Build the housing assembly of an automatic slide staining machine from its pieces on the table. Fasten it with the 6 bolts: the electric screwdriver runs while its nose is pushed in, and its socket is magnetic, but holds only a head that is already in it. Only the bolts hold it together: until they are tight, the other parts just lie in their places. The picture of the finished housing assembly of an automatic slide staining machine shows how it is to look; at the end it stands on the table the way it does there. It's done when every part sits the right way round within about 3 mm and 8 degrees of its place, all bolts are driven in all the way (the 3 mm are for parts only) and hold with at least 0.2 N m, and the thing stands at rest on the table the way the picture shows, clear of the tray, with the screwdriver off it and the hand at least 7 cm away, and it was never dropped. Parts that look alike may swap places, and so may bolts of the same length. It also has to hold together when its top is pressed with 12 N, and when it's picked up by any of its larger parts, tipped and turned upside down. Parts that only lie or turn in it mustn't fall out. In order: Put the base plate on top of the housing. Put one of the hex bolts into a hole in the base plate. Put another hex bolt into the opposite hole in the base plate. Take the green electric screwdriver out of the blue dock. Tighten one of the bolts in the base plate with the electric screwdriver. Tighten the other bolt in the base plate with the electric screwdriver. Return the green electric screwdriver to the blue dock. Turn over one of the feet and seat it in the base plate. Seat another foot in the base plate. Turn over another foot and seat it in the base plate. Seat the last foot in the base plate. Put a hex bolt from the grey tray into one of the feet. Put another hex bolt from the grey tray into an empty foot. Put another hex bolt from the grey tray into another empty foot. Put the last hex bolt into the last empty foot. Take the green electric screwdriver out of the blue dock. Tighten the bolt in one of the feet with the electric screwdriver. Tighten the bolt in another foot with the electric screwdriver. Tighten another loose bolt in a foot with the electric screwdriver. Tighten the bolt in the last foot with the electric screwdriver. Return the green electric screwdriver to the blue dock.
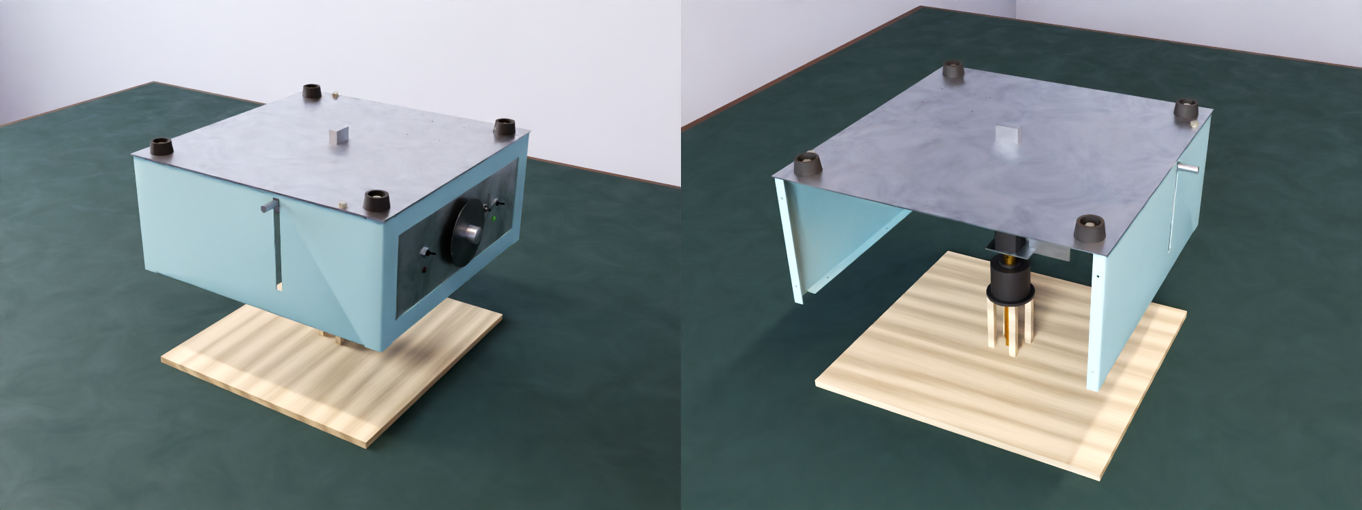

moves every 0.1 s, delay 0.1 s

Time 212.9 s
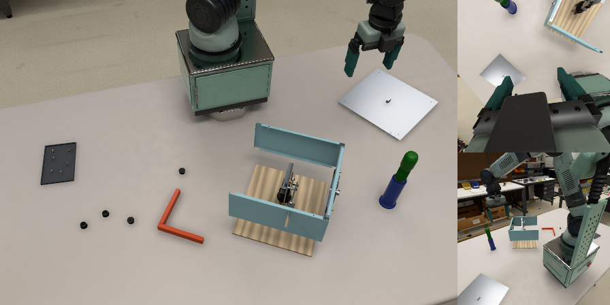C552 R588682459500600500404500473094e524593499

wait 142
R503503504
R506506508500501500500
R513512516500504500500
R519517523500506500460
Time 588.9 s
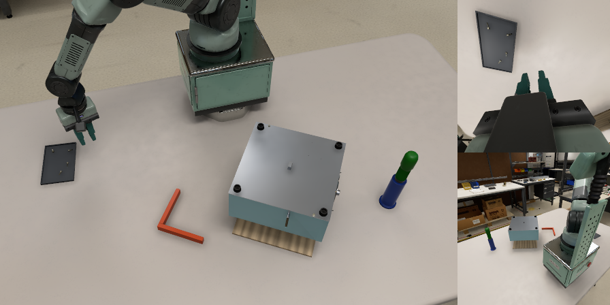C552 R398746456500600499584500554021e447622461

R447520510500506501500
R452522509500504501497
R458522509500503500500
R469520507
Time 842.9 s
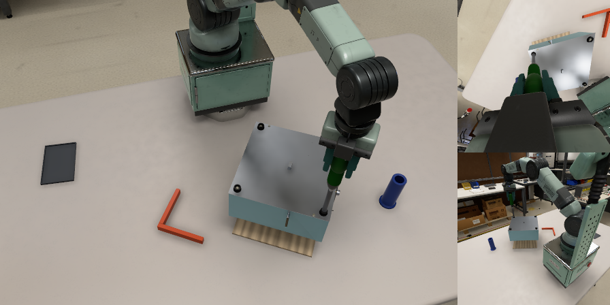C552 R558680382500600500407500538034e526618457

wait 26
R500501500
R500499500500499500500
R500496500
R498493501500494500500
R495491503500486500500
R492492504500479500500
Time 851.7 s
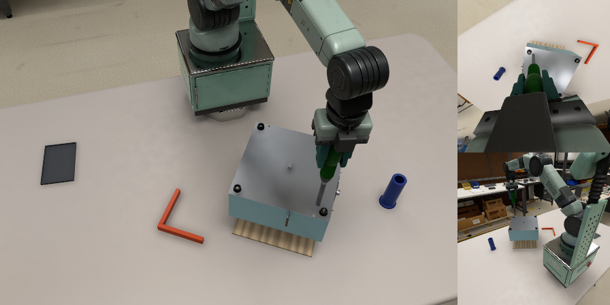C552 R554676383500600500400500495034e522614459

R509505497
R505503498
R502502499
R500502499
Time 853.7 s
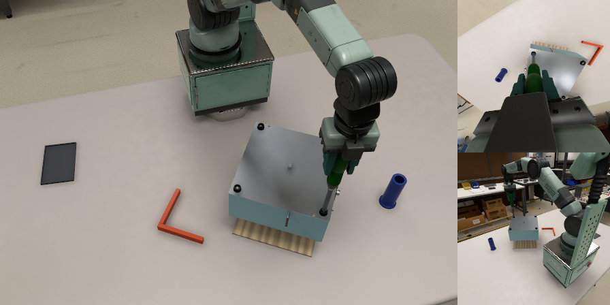C552 R558680382500600501400500495034e524618457

hold
hold
R500503501
hold
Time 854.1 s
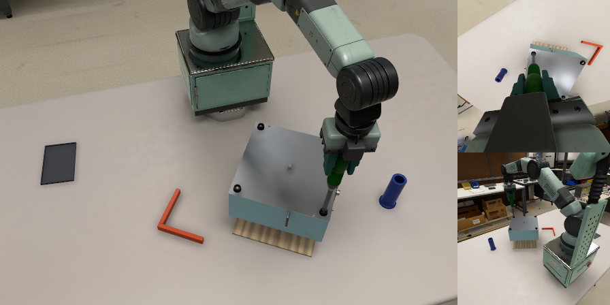C552 R558680382500600500400500495034e524618456

R500502501
R500502499
R500501498
R500501498
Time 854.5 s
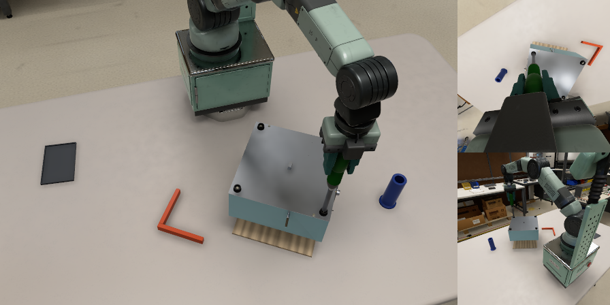C552 R558680382500600500400500495034e524617457

R500500498
hold
R500500498
R500499499
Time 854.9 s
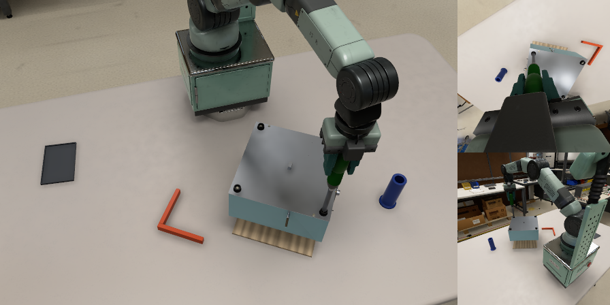C552 R558680382500600501400500495034e524618456

hold
hold
hold
hold
hold
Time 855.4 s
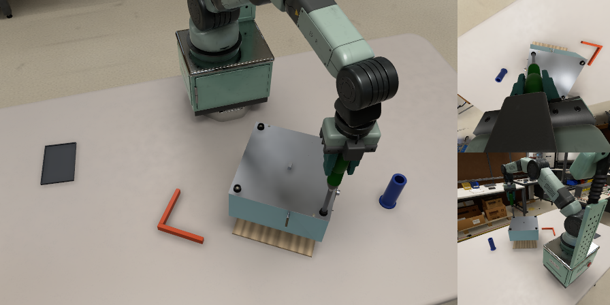C552 R558680382500600500400500495034e524618456

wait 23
R501499500
R502499500499500501500
hold
hold
R499500500
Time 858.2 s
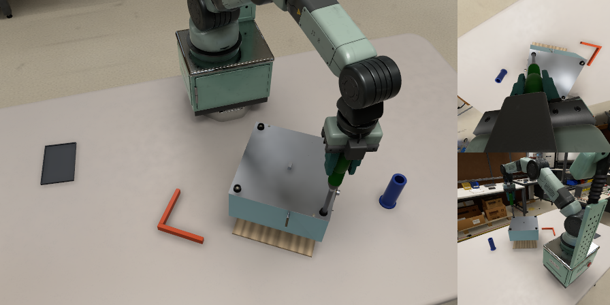C552 R558680382499600499400499495034e525618456

R500501500
R500502500
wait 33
R500501500
R500499500
R500497500500499500500
R501494502500494500500
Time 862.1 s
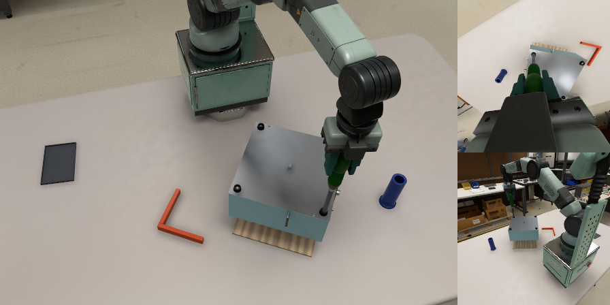C552 R558680382499600499400499495034e525618456

R502491505500487500500
R504491507500480500500
R506493509500476499500
R506496509501477499500
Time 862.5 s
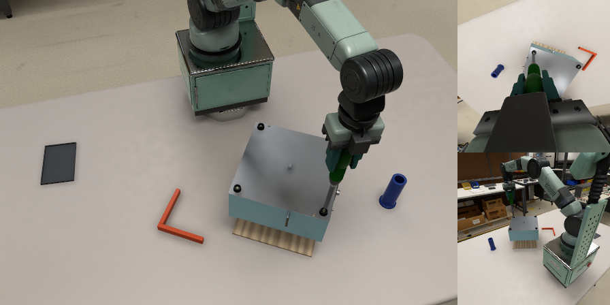C552 R559677383499600499402499479034e524617458

R504497507501482500500
R502499505500489500500
hold
R500499501500499500500
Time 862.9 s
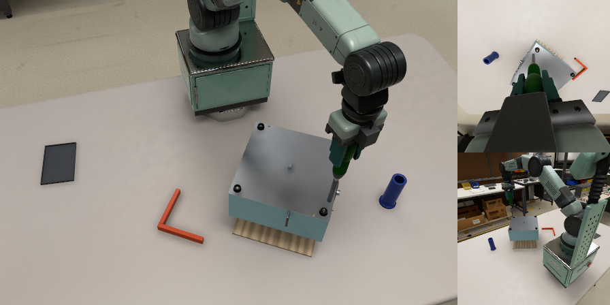C552 R561676386500600500411500454034e523615459

R500499500
hold
hold
hold
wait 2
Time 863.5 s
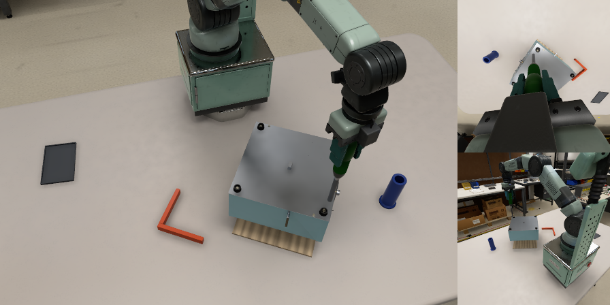C552 R561676387500600500412500453034e523614459

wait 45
R500500500499500500500
R499501502497500500500
R498502504494500501500
R496503506490500501500
R495504506490500501500
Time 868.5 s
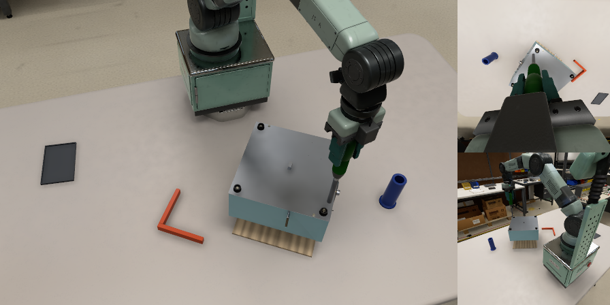C552 R561677387500600495412498453034e522612462

R495504506492500501500
R497504503495500501500
R498502501497500500500
hold
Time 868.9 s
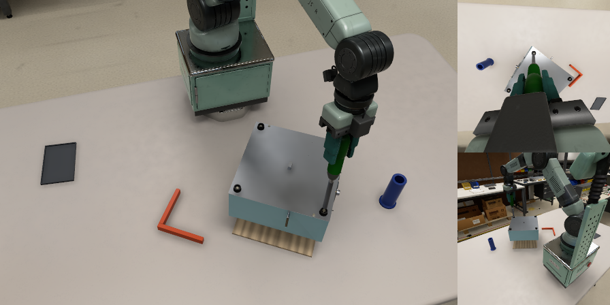C552 R559679389498599484412491454034e521605469

hold
R500500500
hold
hold
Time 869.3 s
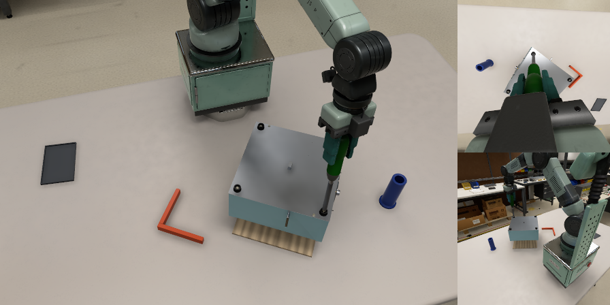C552 R558680389499598483412491454034e521605470

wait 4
R500500500
R500501500
hold
R500501500
R500502500
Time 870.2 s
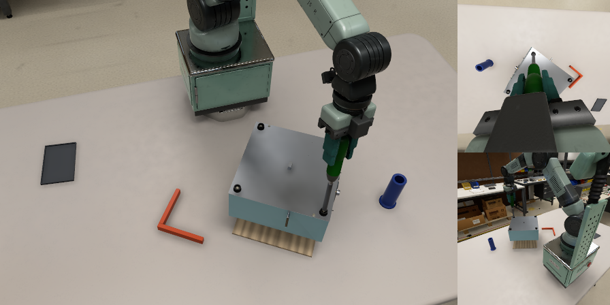C552 R558680389499598483412491454034e521605469

R499503500
R499503500
R500504500
R500504500
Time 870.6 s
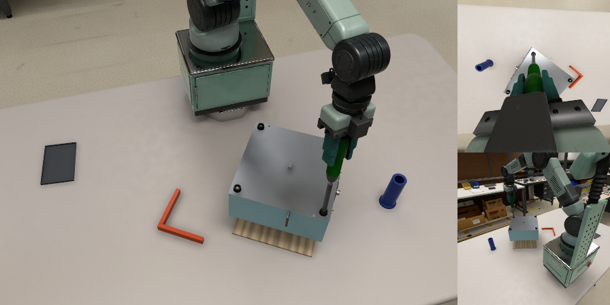C552 R558681389499598483412491454034e521605469

hold
hold
hold
hold
